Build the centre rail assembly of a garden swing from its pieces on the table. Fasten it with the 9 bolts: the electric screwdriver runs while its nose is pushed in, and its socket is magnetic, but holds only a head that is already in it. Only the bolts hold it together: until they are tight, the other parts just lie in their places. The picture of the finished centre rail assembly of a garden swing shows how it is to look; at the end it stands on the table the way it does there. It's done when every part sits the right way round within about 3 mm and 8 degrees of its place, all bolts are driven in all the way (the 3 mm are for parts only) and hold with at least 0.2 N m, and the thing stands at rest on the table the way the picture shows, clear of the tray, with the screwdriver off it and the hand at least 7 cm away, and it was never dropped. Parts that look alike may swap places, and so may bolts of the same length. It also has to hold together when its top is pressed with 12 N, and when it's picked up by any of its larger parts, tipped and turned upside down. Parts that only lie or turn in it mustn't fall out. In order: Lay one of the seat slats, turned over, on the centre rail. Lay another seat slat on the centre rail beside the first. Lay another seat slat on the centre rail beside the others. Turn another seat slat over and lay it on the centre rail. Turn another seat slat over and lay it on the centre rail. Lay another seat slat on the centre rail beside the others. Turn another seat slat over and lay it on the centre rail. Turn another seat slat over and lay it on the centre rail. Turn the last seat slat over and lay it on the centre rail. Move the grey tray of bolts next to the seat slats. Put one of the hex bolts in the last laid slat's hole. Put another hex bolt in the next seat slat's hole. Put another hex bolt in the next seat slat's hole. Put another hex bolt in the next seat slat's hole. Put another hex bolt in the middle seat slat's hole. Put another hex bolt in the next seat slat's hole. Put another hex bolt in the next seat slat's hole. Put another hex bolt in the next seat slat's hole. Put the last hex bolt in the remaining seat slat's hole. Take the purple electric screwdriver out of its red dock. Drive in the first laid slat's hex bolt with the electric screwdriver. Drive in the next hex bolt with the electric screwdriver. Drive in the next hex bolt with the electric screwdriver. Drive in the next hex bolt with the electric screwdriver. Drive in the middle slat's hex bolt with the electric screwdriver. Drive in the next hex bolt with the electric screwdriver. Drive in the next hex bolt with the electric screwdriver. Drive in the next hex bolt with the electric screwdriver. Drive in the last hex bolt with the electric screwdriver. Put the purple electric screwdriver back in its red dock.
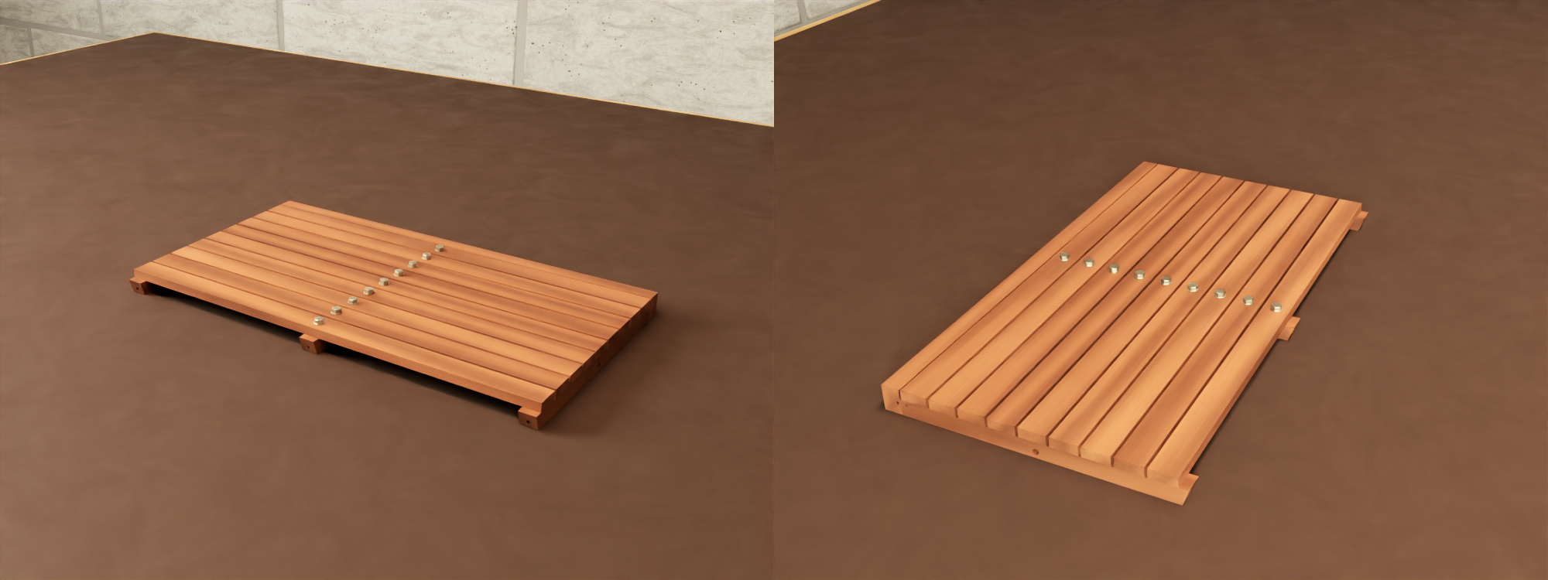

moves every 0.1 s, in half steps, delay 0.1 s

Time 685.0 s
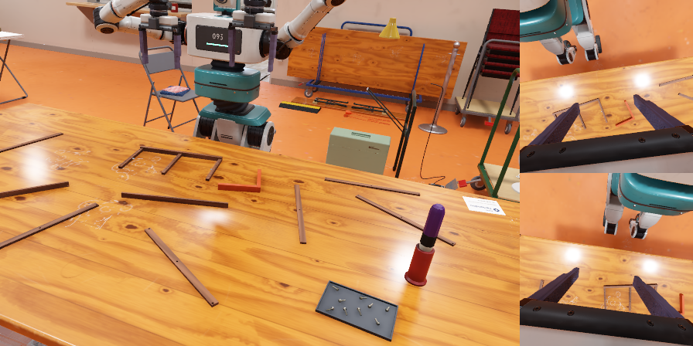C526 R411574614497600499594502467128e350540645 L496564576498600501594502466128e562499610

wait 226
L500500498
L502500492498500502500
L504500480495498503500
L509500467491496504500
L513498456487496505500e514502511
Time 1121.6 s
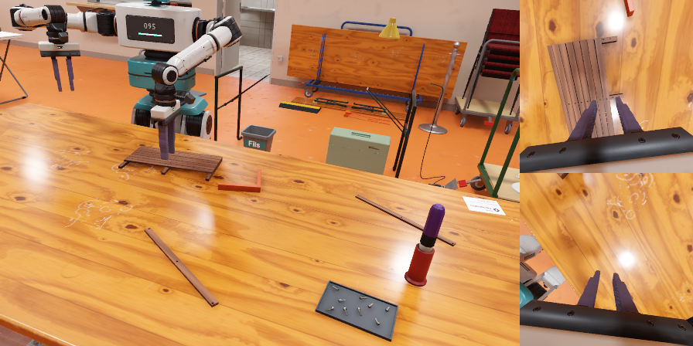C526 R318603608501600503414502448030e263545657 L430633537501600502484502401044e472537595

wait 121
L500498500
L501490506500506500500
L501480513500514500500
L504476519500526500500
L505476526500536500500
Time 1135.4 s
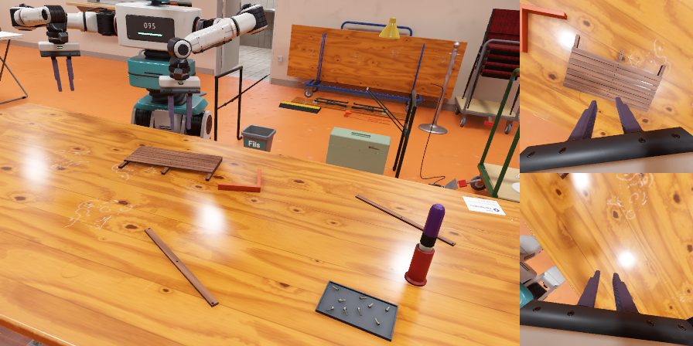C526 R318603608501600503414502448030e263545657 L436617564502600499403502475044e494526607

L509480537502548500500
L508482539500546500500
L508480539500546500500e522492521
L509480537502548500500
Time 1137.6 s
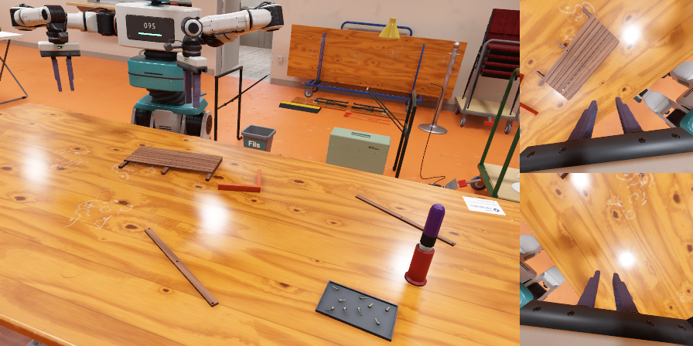C526 R318603608501600503414502448030e263545657 L442603590501600498435502576044e510525621

R512500490500496500500 L515500507500496500500 B500500518
R517500485500494500500 L519500508500494500500 B500500525
R518500483500494500500 L520500510500494500500 B500500532
R519500486500494500500 L522500513500494500500 B500500539
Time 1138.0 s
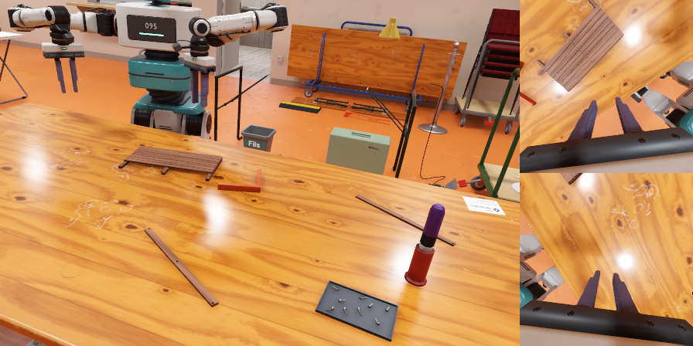C526 R325603602501600503419502441030e266545647 L450603594501600498429502570044e516526629

R521500488500494500500 L522500513500494500500 B500500545
R519500488500494500500 L520500512500494500500 B500500551
R519500488500494500500 L518500514500494500500 B500500557
R519500490500496500500 L516502513500494500500 B500500562
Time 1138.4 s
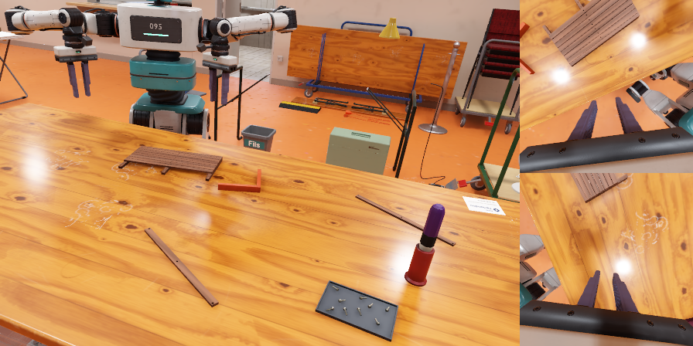C526 R343603590500600503431503427030e277545626 L467603605501600498417502556044e526529652

R518500493500496500500 L514502513 B500500567
R515500495498496500500 L512500513500496500500 B500500571
R513500495498496500500 L510498512500496498500 B500500574
R513500497500496500500 L508500512502496498500 B500500576
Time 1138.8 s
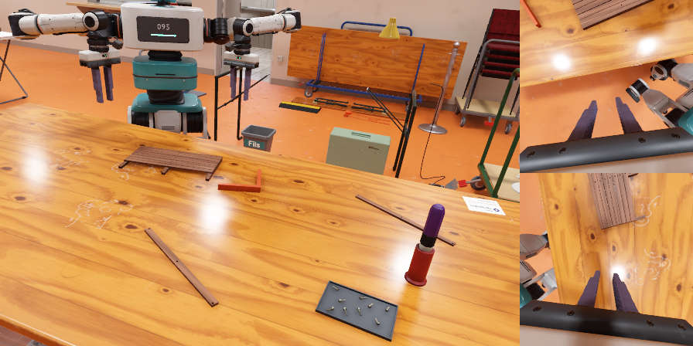C526 R369603581500600503451503413030e297545600 L486603625501600498406502535044e533531685

R511500498 L506500509 B500500578
R508500500500498500500 L505500507500498500500 B500500580
R506500499 L503500507 B500500581
R506500501498498500500 L501500504500498500500 B500500581
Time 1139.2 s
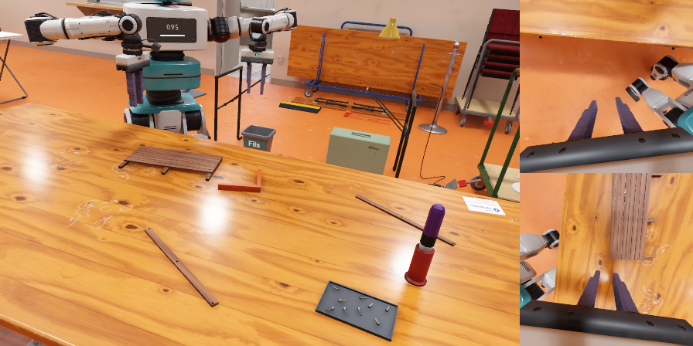C526 R395603577499600503472503404030e325545578 L499603648502600499401502512044e530532720

L502500502 B500500581
B500500580
R498498500 L498500498 B500500577
R495500497500502500500 L499500494500502500500 B500500575
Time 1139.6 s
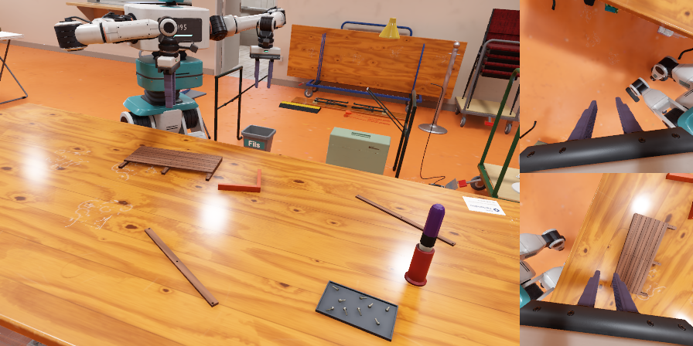C526 R428603582498600502501502400030e356545564 L507603680502600500402502482044e518533754

R493500496 L500500492 B500500572
R491500496500502500500 L500500492500502500500 B500500568
R489500496500504498500 L500498488500504500500 B500500563
R487500493500504498500 L501498484 B500500558
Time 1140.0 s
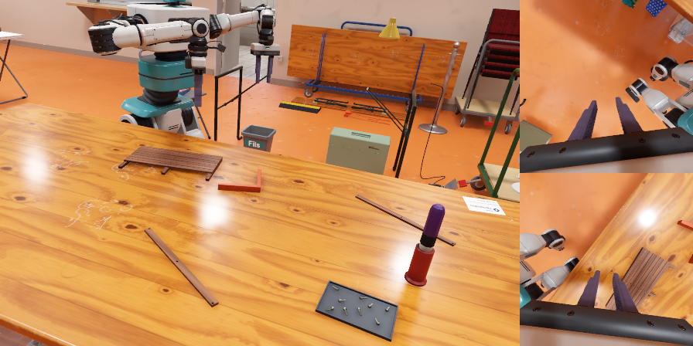C526 R450603591497600502522502403030e384545558 L507603703502600500408502462044e502532779

R486500491500504500500 L501500484502504500500 B500500553
R486500491500504500500 L501500484502506500500 B500500547
R484500490500506500500 L504500482500504500500 B500500541
R482500488500506500500 L504500478500504500500 B500500535
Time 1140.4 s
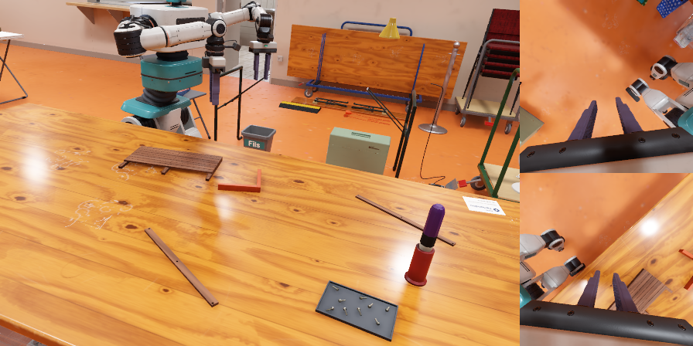C526 R463603600498600502535502407030e403546557 L504603718502600501413502450044e489530791

R482500486500504500500 L504500478500506500500 B500500528
R482500486500506500500 L507500477500506500500e512484480 B500500520
R481500484500506500500e475496493 L507500475500506500500 B500500513
R479500483500506500500 L507498475500506498500
